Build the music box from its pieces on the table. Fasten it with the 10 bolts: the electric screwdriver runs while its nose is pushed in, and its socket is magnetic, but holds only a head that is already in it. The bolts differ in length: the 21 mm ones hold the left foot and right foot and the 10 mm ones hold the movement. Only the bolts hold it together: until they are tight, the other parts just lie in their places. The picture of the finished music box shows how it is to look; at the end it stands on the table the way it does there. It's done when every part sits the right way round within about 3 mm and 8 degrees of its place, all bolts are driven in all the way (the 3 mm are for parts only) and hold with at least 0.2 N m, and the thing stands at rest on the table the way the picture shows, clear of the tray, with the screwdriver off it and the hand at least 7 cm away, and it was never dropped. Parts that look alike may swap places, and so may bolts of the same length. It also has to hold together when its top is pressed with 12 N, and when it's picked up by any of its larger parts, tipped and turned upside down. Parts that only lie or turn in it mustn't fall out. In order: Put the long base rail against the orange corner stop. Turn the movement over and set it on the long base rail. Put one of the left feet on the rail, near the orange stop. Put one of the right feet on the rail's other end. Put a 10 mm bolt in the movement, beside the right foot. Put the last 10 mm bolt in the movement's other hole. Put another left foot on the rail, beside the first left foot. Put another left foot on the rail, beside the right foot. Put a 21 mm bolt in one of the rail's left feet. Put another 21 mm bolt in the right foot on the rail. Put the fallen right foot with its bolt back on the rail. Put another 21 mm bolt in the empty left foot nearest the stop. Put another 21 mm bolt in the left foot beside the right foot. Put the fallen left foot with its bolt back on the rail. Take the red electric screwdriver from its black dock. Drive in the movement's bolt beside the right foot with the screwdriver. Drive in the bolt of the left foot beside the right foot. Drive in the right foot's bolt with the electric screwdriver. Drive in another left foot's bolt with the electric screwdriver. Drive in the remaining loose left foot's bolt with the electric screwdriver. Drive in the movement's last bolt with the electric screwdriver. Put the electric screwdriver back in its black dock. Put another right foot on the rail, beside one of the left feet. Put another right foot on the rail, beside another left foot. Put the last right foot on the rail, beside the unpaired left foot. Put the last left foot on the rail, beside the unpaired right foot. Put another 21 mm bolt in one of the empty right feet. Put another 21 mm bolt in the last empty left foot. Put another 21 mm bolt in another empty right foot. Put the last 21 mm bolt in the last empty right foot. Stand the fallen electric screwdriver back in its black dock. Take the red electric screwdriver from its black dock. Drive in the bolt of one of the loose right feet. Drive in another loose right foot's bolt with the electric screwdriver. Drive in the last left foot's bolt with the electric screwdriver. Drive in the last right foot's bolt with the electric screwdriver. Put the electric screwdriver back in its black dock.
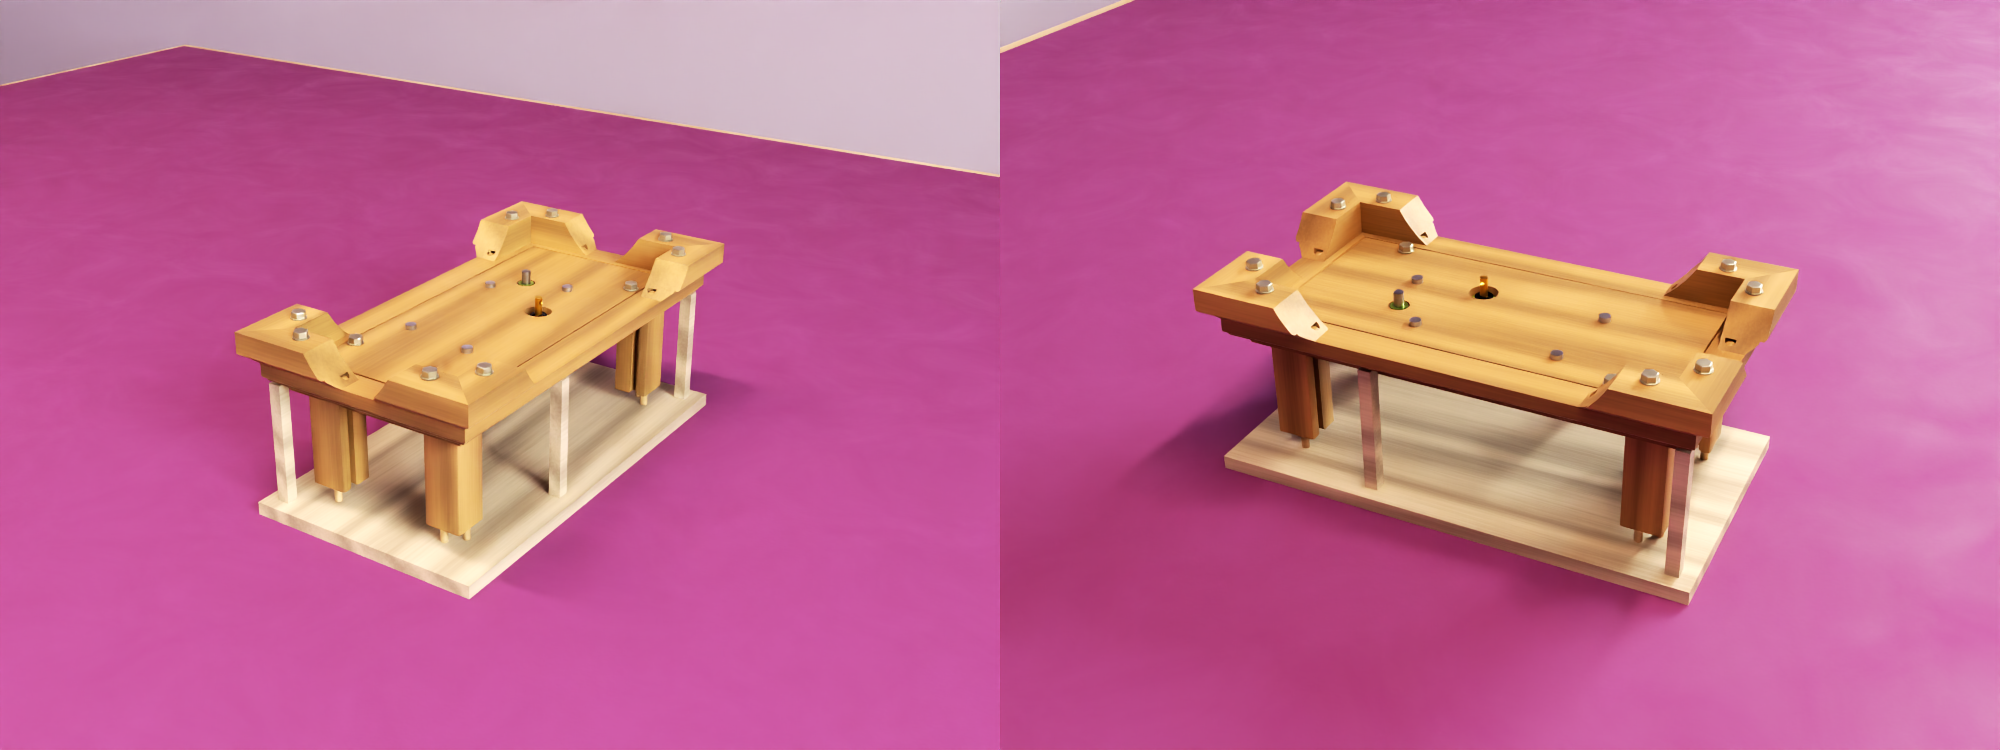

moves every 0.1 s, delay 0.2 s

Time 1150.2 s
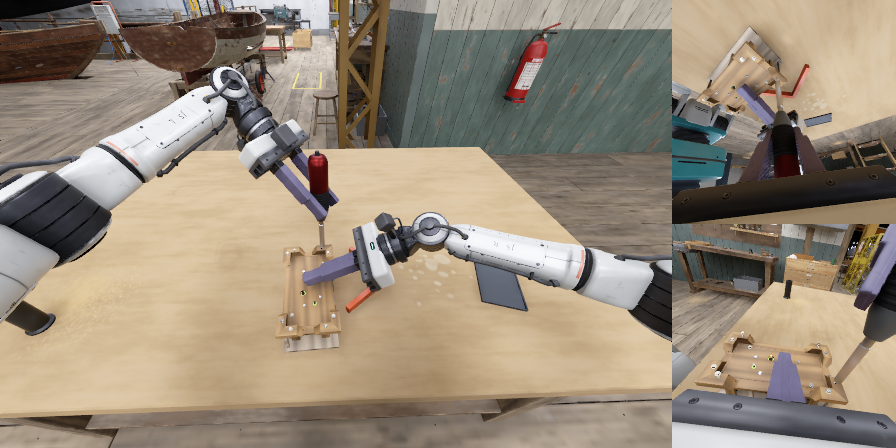C543 R487605322411545492491500600000e607561285 L499573341564569466548499588036e425540296

hold
hold
hold
hold
L500500500
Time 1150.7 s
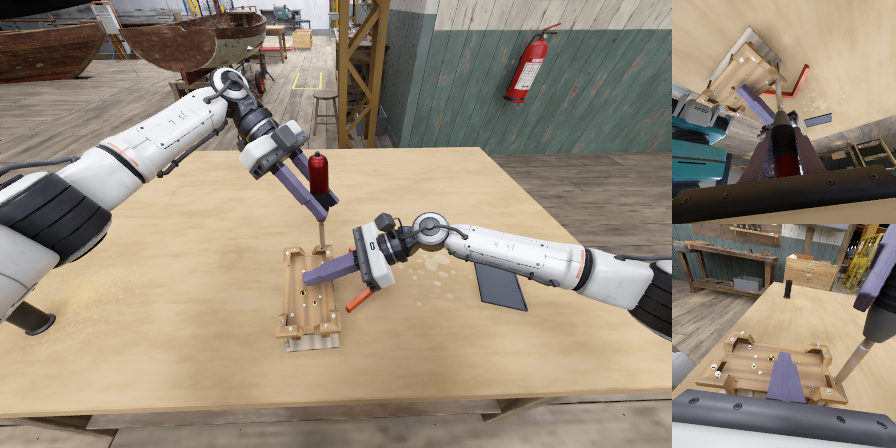C543 R487605322411545492491500600000e607561286 L499573341564569466547499588036e425540297

L499498500
L499497501
L499497501
L499498501
L499501501
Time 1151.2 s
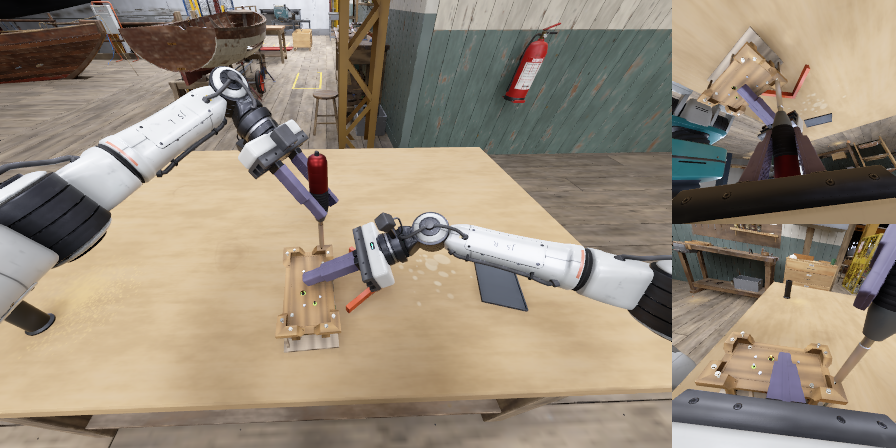C543 R487605322411545492491500600000e607561285 L499572341564569466547500588036e425540296

L499502501
L500502500
hold
hold
hold
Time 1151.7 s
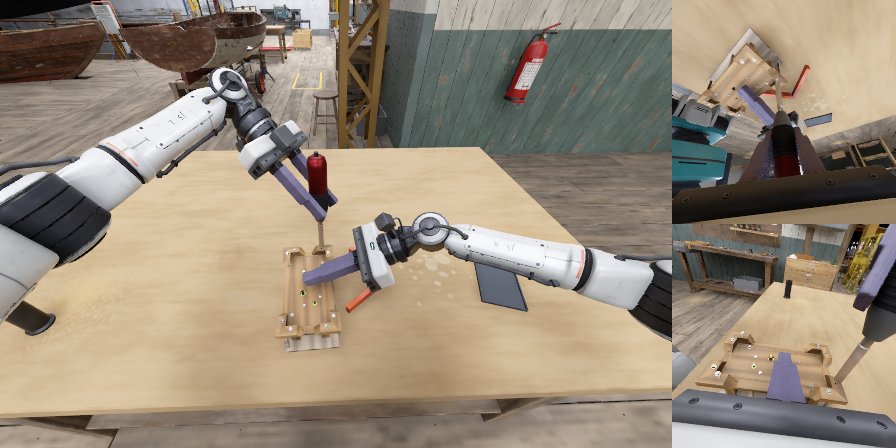C543 R487605322411545492491500600000e607561285 L499573341564569466547499588036e424540296

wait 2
L499500501
L499499501
L500497501
L501495500
L501493500
